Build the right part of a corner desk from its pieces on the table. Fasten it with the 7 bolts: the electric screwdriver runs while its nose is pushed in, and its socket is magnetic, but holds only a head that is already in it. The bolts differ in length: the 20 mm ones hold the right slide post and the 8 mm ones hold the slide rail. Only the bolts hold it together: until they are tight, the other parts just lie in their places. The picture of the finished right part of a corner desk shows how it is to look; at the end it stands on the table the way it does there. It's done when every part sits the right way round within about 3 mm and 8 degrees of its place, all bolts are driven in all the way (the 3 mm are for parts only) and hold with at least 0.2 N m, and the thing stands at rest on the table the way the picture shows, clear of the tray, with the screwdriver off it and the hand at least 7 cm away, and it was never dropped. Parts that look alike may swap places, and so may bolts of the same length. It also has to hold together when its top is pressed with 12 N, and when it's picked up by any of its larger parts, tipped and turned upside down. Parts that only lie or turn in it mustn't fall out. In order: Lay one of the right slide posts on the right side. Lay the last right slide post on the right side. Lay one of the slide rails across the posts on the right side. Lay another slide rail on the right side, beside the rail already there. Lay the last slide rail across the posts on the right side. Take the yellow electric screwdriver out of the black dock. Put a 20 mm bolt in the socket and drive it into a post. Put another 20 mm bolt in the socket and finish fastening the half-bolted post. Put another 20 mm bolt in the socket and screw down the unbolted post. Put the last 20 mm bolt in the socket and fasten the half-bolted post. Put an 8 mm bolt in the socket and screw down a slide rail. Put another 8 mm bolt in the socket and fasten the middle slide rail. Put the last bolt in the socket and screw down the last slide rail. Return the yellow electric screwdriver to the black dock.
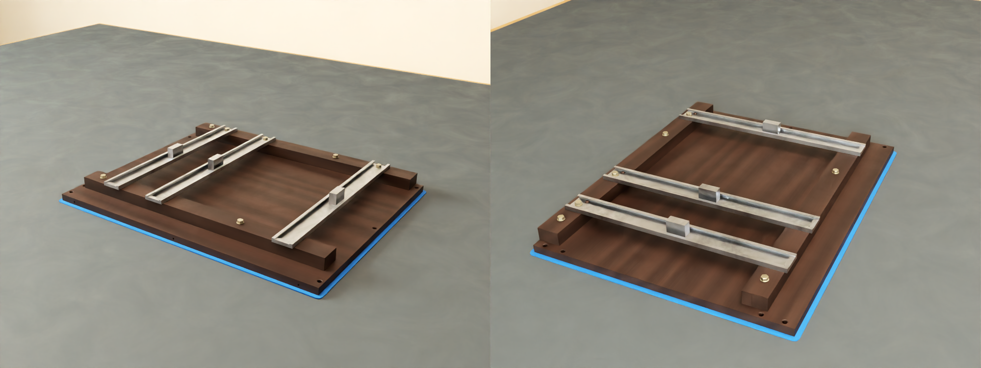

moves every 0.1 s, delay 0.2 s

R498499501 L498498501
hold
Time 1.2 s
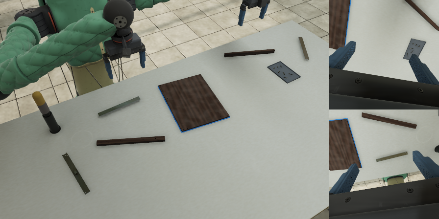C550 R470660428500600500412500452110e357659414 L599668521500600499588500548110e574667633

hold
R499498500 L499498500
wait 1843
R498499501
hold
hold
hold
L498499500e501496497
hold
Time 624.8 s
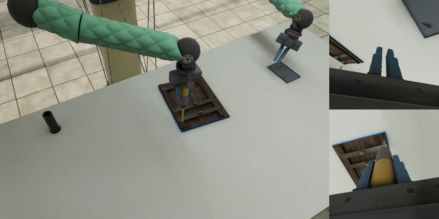C550 R522694430500600500406500465035e399604441 L642719514462587468583517446010e612656646

L511501500498534491500
L511502500498534492500
L511502500499534494500
L511502500499535496500
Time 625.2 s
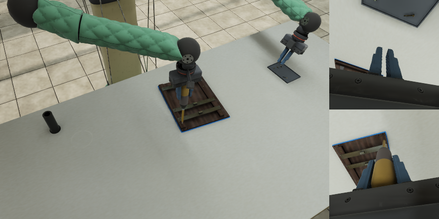C550 R522694430500600500406500465035e399604441 L647721514463591483553505415010e613654638

L511502499499535497500
L511504499499534498500e501494460
L510505499499534500500
L510504500499533501500
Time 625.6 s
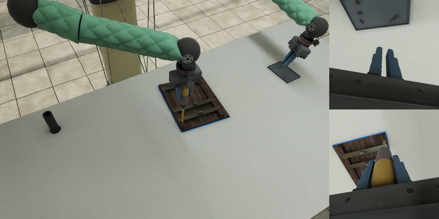C550 R522694430500600500406500465035e399605441 L653723513465593502498501400010e615651623

L507505500499530502500
L505506501500521502500
L503507501500512501500
L500504500500505500500
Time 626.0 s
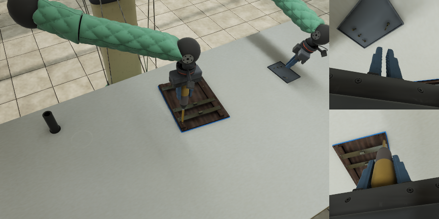C550 R522694430500600500406500465035e399605441 L657726513467593517453499412010e615649613

hold
hold
hold
hold
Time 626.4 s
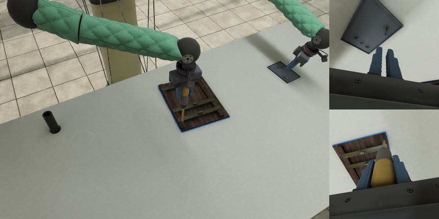C550 R522694430500600500406500465035e399605441 L658728513467593519447499415010e614649612

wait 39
R499498501
R498500503
R497501504
R498500503
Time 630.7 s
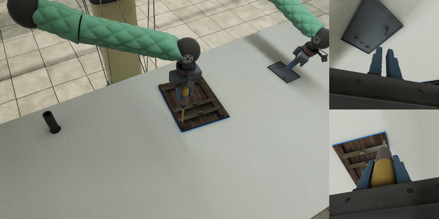C550 R522694430500600500406500465035e399605441 L658728513467593519447499415010e614649612

R499499501
R499500501
hold
R499499501
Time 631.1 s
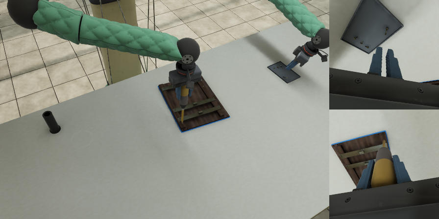C550 R522696431500600500406500465035e399605442 L658728513467593519447499415010e614649612

R499499500
hold
hold
hold
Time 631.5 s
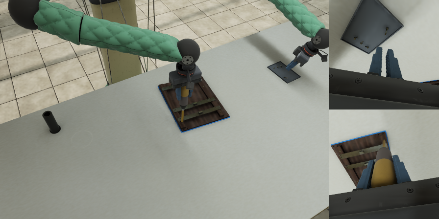C550 R522697431500600500406500465035e399606442 L658728513467593519447499415010e614649612

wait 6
R498500501
R498503501
R499504501
R499504500
R499504500
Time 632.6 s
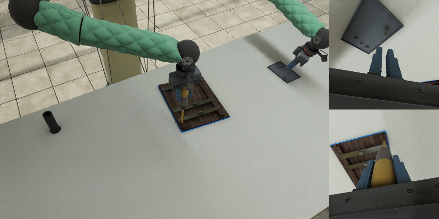C550 R521698431500600500406500465035e399607442 L658728513467593519447499415010e614649612

R498504501
R498504501
hold
R499503500
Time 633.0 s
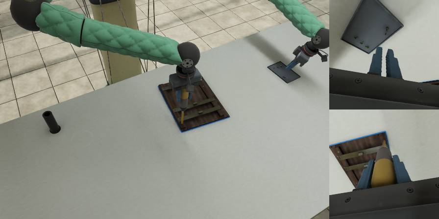C550 R522700431500600500406500465035e400608442 L658728513467593519447499415010e614649612

hold
R498503500
hold
hold
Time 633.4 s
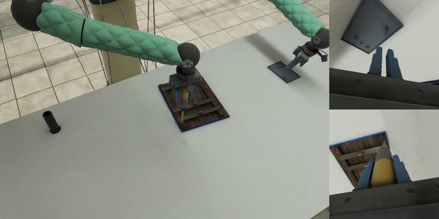C550 R522700431500600500407500465035e400608442 L658728513467593519447499415010e614649611

hold
hold
hold
Re505519504
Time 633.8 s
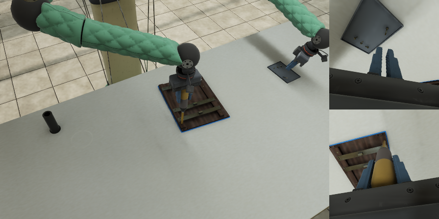C550 R522700431500600500407500464035e400608442 L658728513467593519447499415010e614649611

R499503500
hold
R498502500
hold
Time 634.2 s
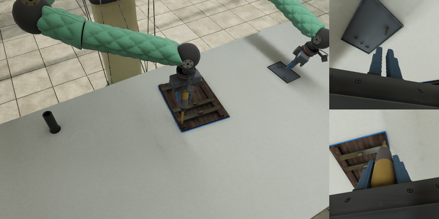C550 R522701431499600501407500465035e400611443 L658728513467593519447499415010e614649611

hold
R499503501
hold
hold
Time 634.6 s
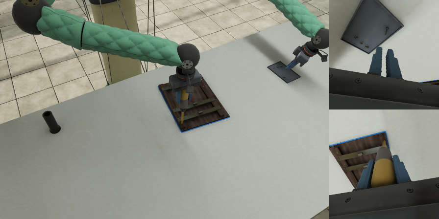C550 R522701431500600501406500465035e400611443 L658728513467593519447499415010e614649611

R498502500
hold
R498503500
hold
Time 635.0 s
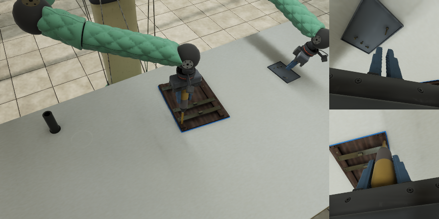C550 R522701431500600500407500465035e400611443 L658728513467593519447499415010e614649611

hold
hold
hold
hold
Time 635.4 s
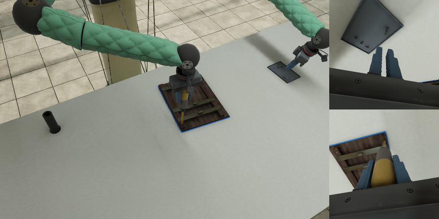C550 R522701431500600500406500465035e400612443 L658728513467593519447499415010e614649611

R498503501
hold
hold
hold
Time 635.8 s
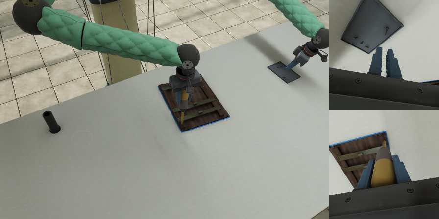C550 R522701431500600500406500465035e400612443 L658728513467593519447499415010e614649611

hold
R499503500
hold
hold
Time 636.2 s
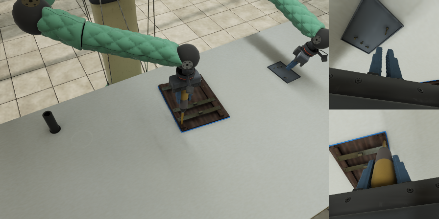C550 R522701431500600500406500465035e400612443 L658728513467593519447499415010e614649611

hold
hold
hold
L499499501500500500503
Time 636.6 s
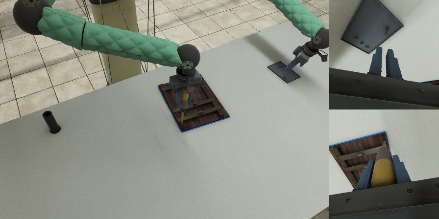C550 R522702431499600500406500465035e400612443 L658728513467593519447499415010e614649611

R498503500 L499507501499500499503
L499516501498500497495
L498524502498500496500
L498526502498500496500
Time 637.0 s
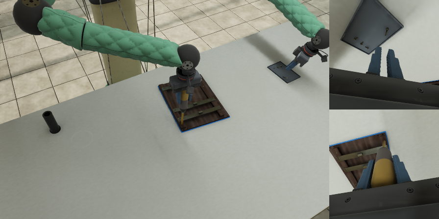C550 R522702431500600501406500465035e400612443 L658731513468593518447499415013e613650611

L498521501498500497500
L499513500
R498503501 L499507500
L499505500
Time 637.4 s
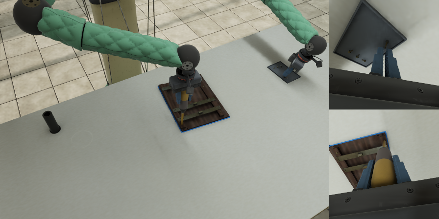C550 R522702431500600501406500465035e400612443 L658741514472595516447499415006e611654611

L499502501
R499503500500501500490
R499503500500501500490
R498503500500501499490
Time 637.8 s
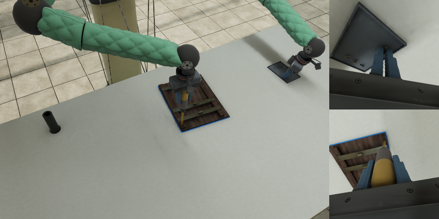C550 R522702431500600500407500464035e400612443 L658743513473595516447499415006e611654610

R498503500500500499500
hold
hold
hold
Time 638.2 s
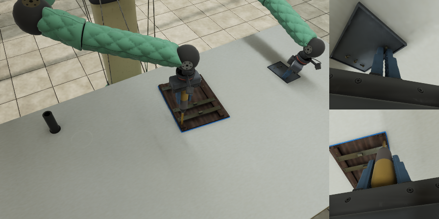C550 R522702431500600500407500464035e400612443 L658743513473595516447499415006e611654610

hold
hold
hold
hold
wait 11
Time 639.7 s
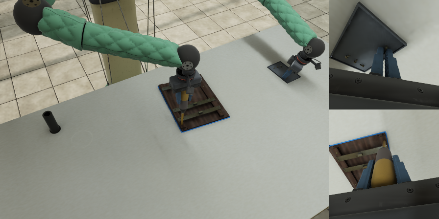C550 R522702431500600500407500464035e400612443 L658743513473595516447499415006e611654610

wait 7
L499499501500500499497
hold
R498503501
hold
L498499500
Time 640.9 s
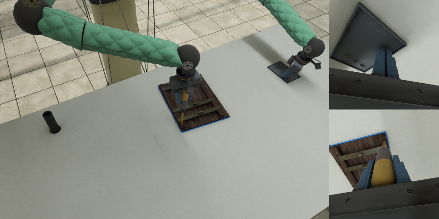C550 R522702431500600500407500464035e400612443 L658744513473595516447499415002e611654611

L498499500500500500508
hold
hold
L499499501500500500508
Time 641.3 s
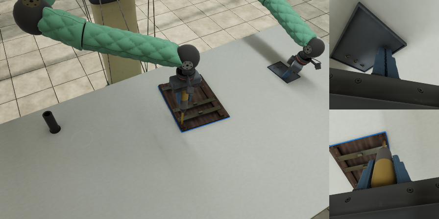C550 R522702431500600500407500464035e400612443 L658744513473595516447500415002e611654610

hold
hold
hold
hold
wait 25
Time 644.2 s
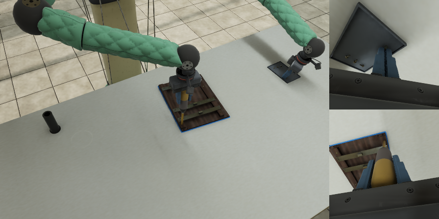C550 R522702431500600500407500464035e400612443 L658744513473595516447499415002e611654610

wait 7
R498502501 L499498501
R499499501 L498494501
R499495501 L496489501
R499492502 L490480501499500499500
R500488504 L482474502497500497500
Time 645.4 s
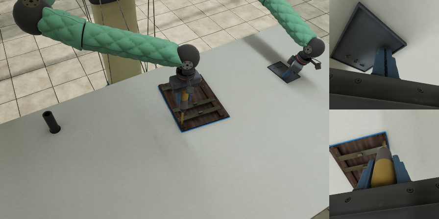C550 R522702431500600500407500464035e400612443 L658743513473595516447500415002e611654611

R506478511 L472473502493501492500
R513470518 L464474501490501486500
R521470525 L459478500487501483500
R528471529 L456483498486501482500
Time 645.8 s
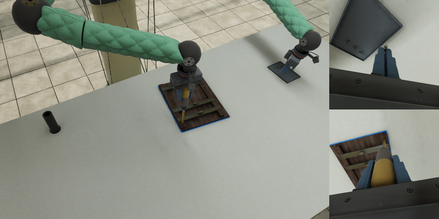C550 R524696434500600500407500464035e401608442 L649733514482598510446499416002e615651628

R532474532 L456487497486501481500
R533477533 L455487497485501480500
R532479533 L455486497484501479500
R533478535 L454486497484501478500
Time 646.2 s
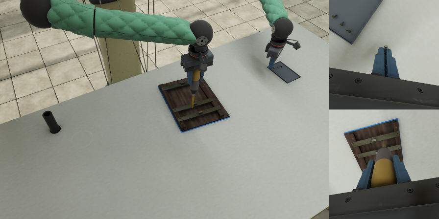C550 R534686445500600500407500464035e410605443 L633727513507599493445498417002e616650641

R532479535 L454487498484501477500
R532482535 L455489499483501476500
R534484536 L455490497482501474500
R535485536 L456491495483501473500
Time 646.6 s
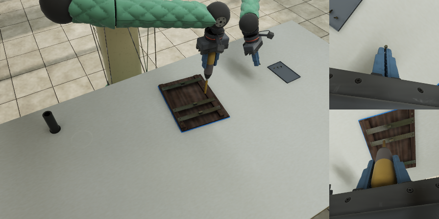C550 R549678460500600500407500464035e424603445 L615721511538588471443497418002e614651651

R534486535 L463492494484501474500
R533487535 L470494493485501477500
R533487538 L482496493488500482500
R532488538 L494498494492500488500
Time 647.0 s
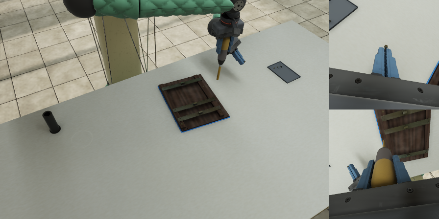C550 R564672475500600500407500464035e440601450 L597718509565559451441499419002e606663652

R534489538
R534491535
R533493535 L499499500
R529495532499500499500
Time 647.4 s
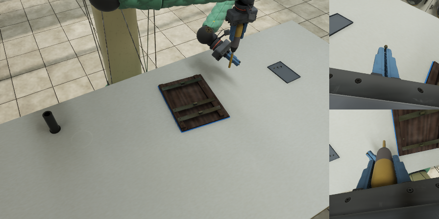C550 R581668493500600500407500464035e461600461 L593717507574539445440500420002e601670650

R522498524
R513500514
R505500507
hold
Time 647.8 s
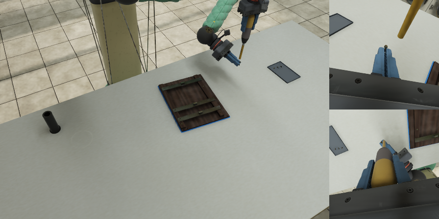C550 R593667505500600499407500464035e472600468 L593717507574539445440500420002e601670650

hold
hold
hold
hold
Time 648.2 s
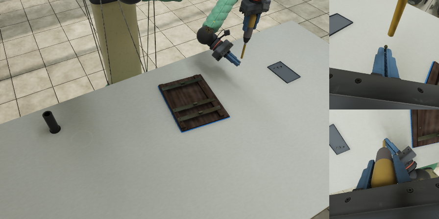C550 R593668506501600499407500464035e472600469 L593717507574539445440500420002e601670650

hold
hold
hold
hold
